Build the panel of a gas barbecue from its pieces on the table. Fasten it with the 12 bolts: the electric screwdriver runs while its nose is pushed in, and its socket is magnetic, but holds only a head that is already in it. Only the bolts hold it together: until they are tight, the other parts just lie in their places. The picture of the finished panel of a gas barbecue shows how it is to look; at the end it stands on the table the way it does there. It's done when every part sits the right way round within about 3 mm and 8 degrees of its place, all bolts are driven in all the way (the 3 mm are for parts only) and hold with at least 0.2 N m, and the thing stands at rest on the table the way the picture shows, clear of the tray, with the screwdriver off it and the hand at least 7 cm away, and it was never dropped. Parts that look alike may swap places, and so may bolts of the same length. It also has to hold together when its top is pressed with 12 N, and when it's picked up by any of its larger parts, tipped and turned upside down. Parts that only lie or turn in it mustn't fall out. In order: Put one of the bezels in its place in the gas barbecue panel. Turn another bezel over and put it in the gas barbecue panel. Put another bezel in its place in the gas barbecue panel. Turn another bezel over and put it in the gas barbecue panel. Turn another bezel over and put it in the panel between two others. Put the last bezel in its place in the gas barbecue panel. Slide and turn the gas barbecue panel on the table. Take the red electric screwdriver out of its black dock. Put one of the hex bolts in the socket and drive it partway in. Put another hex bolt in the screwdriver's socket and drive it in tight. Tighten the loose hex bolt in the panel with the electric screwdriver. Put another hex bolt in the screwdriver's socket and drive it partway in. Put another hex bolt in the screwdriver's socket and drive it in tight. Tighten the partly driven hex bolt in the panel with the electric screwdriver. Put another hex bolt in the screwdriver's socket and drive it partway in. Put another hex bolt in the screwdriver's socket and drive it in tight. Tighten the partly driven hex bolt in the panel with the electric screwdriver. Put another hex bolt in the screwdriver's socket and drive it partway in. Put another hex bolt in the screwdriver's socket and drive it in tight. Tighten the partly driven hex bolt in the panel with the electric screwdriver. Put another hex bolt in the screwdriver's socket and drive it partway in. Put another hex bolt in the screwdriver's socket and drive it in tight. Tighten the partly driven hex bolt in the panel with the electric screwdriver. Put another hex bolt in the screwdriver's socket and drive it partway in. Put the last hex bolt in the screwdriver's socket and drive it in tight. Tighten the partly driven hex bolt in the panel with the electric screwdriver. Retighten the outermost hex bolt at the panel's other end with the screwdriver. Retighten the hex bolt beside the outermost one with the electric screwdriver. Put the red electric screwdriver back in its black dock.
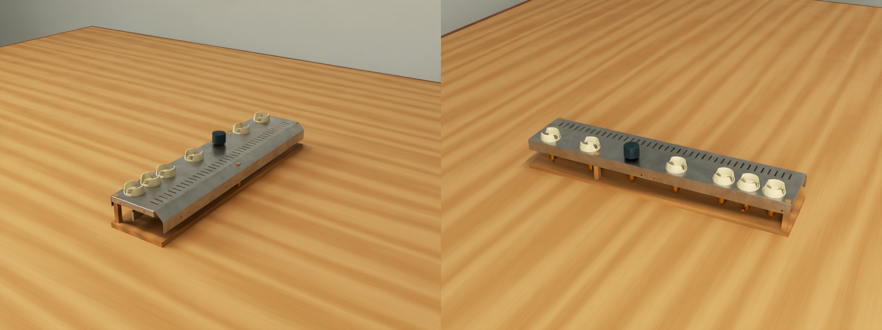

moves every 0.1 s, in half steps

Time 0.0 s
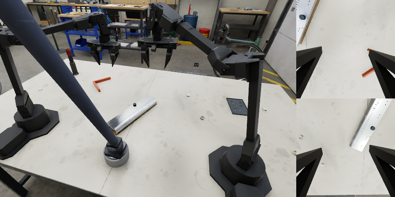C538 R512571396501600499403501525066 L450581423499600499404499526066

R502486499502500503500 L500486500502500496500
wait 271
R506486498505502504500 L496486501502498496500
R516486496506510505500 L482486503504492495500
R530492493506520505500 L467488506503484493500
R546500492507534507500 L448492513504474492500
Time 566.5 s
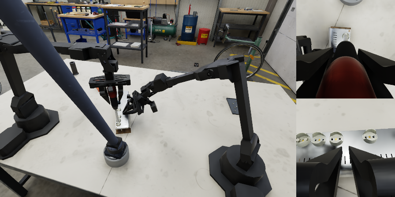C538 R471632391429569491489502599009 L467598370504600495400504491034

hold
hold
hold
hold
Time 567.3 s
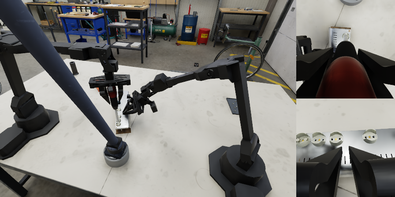C538 R471632391429569491489502599009 L467598370504600495400504491034

hold
hold
hold
hold
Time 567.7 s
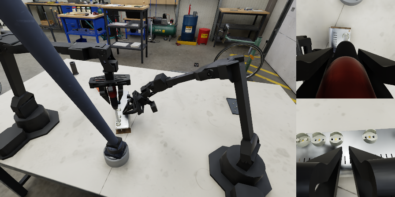C538 R471632391429569491489502599009 L467598370504600495400504491034

hold
hold
hold
hold
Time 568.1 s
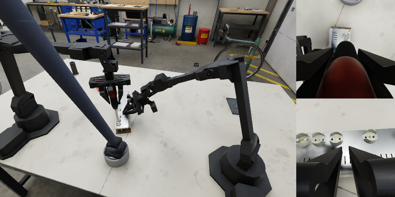C538 R471632391429569491489502599009 L467598370505600495400504491034

hold
hold
hold
hold
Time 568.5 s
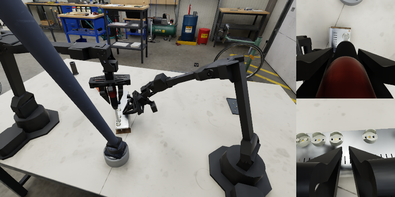C538 R471632391429569491489502599009 L467598370505600495400504491034

hold
hold
hold
hold
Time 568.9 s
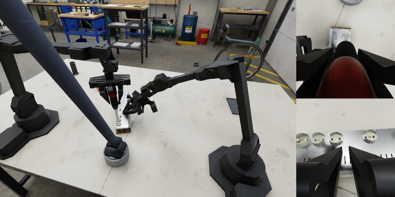C538 R471632391429569491489502599009 L467598370505600495400504491034

hold
hold
hold
hold
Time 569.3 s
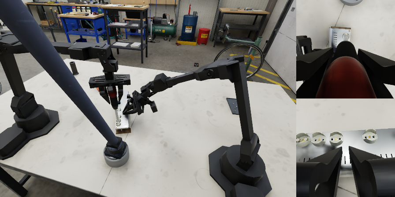C538 R471632391429569491489502599009 L467598370505600495400504491034

hold
hold
hold
hold
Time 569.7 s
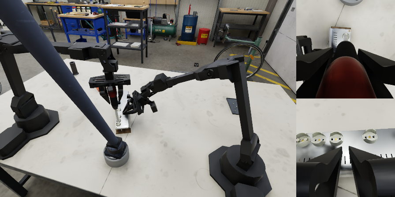C538 R471632391429569491489502599009 L467598370505600495400504491034

hold
hold
hold
hold
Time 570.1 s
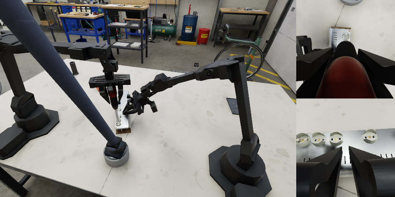C538 R471632391429569491489502599009 L467598370505600495400504491034

hold
hold
hold
hold
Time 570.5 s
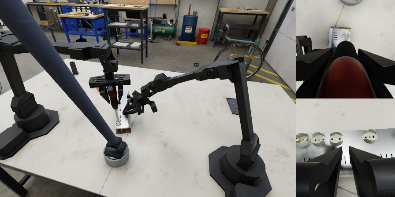C538 R471632391429569491489502599009 L467598370505600495400504491034

hold
hold
hold
hold
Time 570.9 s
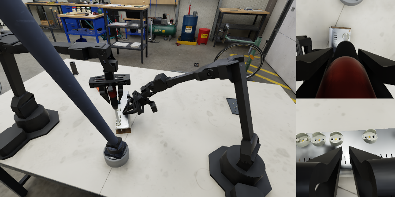C538 R471632391429569491489502599009 L467598370505600495400504491034

hold
hold
hold
hold
